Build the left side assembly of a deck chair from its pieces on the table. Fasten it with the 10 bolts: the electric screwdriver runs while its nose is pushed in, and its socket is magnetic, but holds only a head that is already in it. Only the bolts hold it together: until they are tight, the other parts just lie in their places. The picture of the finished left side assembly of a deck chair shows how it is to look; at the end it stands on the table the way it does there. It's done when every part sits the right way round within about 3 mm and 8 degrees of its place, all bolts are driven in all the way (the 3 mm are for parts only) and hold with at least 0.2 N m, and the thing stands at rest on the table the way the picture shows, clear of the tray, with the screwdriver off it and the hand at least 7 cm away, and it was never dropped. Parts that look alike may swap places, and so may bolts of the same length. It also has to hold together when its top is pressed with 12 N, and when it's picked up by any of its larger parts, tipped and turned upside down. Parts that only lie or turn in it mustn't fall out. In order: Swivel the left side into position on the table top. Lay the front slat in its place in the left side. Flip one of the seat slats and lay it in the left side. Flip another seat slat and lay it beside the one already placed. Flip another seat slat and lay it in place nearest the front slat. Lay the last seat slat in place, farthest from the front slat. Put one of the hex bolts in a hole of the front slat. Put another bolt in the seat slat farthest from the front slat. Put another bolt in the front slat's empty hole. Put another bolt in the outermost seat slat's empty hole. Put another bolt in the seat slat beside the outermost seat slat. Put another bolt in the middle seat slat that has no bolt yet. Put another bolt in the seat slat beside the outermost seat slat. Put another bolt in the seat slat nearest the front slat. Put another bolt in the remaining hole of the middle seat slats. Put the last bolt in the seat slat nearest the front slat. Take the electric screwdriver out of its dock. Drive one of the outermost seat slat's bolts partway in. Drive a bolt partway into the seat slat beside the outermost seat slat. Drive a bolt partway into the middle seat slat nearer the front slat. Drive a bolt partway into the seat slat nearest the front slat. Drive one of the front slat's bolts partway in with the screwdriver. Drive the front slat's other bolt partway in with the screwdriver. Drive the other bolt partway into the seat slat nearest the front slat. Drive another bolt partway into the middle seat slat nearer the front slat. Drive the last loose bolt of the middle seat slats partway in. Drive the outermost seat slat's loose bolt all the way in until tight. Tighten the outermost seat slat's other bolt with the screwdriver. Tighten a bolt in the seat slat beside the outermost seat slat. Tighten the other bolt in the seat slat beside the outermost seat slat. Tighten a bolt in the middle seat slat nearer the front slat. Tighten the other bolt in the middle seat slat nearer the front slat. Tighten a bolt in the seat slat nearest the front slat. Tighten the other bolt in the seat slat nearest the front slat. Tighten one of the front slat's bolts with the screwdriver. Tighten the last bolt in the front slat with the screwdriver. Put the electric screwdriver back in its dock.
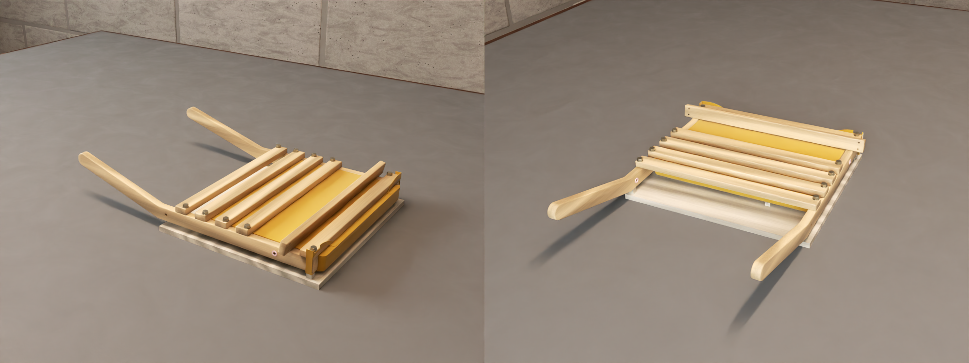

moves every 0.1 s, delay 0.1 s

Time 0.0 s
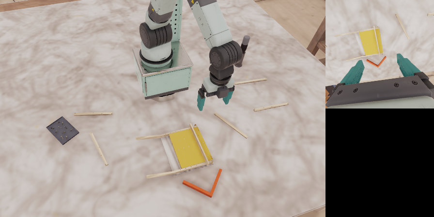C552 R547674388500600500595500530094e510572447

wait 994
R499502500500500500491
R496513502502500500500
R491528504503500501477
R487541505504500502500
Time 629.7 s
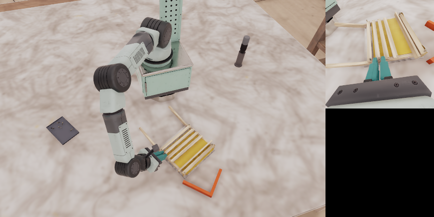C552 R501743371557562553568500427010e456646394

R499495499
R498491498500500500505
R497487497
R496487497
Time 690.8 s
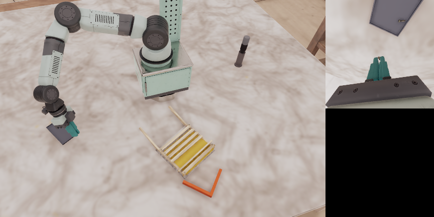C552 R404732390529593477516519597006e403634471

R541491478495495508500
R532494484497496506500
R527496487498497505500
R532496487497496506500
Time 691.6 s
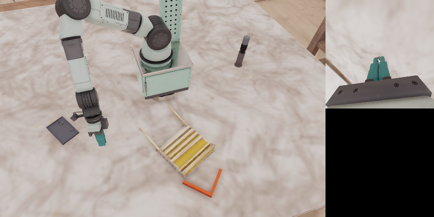C552 R439727375508594468496532595006e426605440

R524497495499497504500
R517500499500498503500e555480463
R515500499499499503500e568481458
R513496496498499503500e561486468
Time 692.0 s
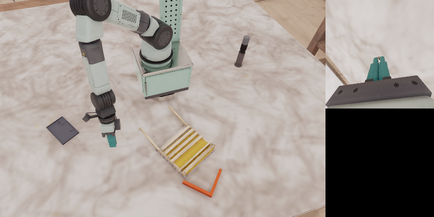C552 R448726374505594467491533594006e442597428

R514497497499498504500
R519498498499497505500
R525498498499497506500
R535497499498496508500e563497485
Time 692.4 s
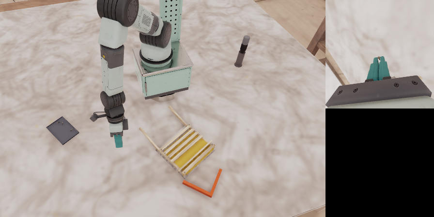C552 R455725373500594465486534593006e466593417

R541497500498496510500
R544497502498495511500
R545498505497495511500
R541499506497495510500
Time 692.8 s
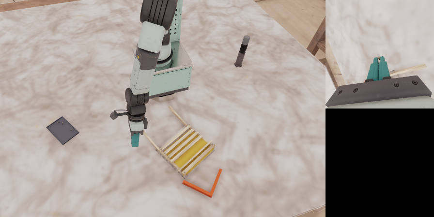C552 R475724374488591461473535590006e506594413

R532499505498496508500
R530500506499496507500
R535502508499496509500
R540502511499495511500
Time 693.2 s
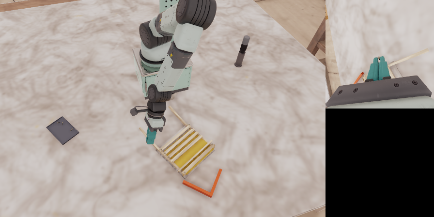C552 R490723377479588458463533587006e532598420

R545502517499494512500
R544502519499495512500
R538503517499496511500
R533503515499496509500
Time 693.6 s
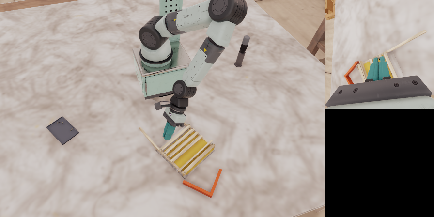C552 R508724384467583454451527583006e560608442

R528503515499496508500
R530505518500496510500
R537507524500495513500
R539507529500495514500
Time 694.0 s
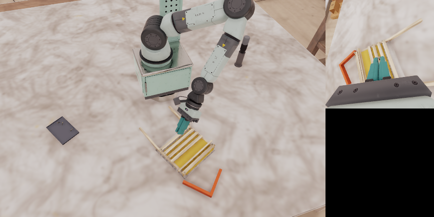C552 R520726391459577452443520580006e571615458

R538509533500495514500
R536511535501495515500
R535512535501495515500e503536561
R528517529501496512500
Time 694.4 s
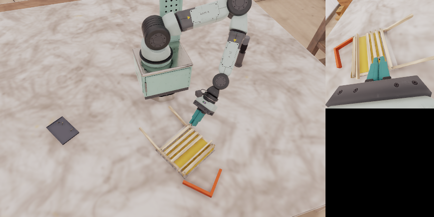C552 R538731408446565447433504574006e579635496

R514523516501498506500
R504519505
R501508501500500500500
hold
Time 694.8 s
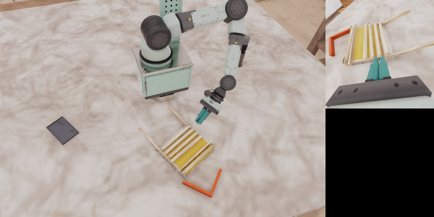C552 R542738412443562447432500573006e580643501

hold
hold
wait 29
R496501496
R489502491
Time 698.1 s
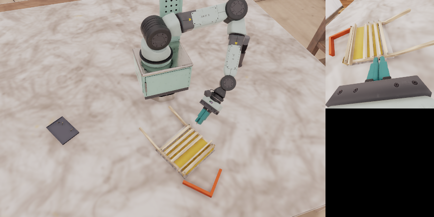C552 R542738412443562447432500573006e580643500

R487504490
R492507493
R496507497
R499506499
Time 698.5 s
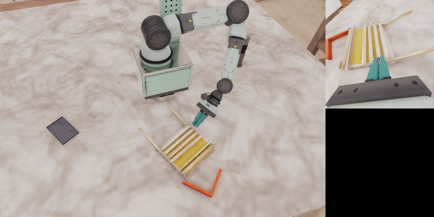C552 R538740408443562447432500573006e581645496

R500505500
R500504500
hold
R500502501
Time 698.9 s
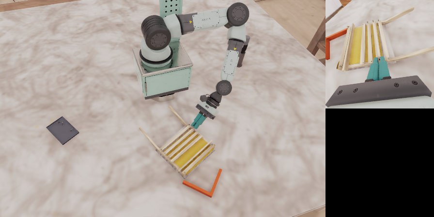C552 R538742408443562447432500573006e581647496

R500502501
R500502500
R500502500
hold
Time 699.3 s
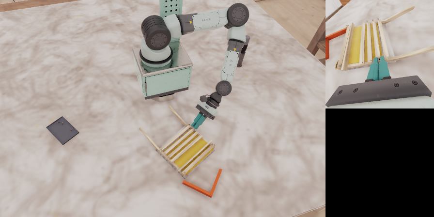C552 R538743408443562447432500573006e581648496

hold
hold
hold
hold
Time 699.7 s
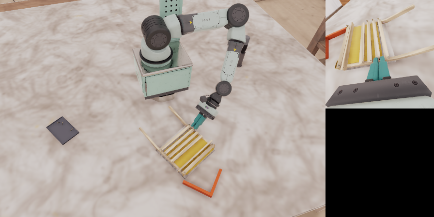C552 R538743408443562447432500573006e581648496

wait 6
R500500500500500500514
R500500500500500500504
hold
hold
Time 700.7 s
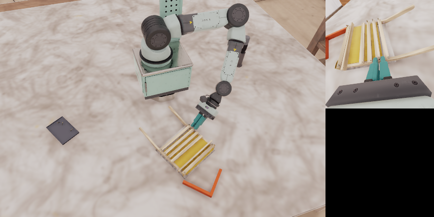C552 R538743408443562447432500573016e581648496

hold
R501496501
R502491502500500500505
R504487503
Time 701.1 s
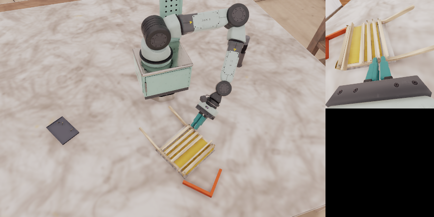C552 R538742408443562447432500573010e581647496

R505487503
R503492502
R500497501
R499499500
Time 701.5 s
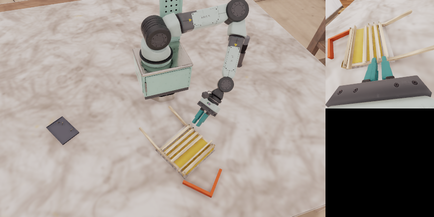C552 R539738410443563447432500573015e580643498

hold
hold
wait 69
R500494499
R498482497500501499500
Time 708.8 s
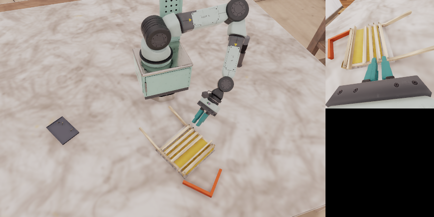C552 R539737410443562447432500573015e580643498

R494471490498502497500
R488465479495505493500e496473488
R483461471494507491500
R482460469494508490500
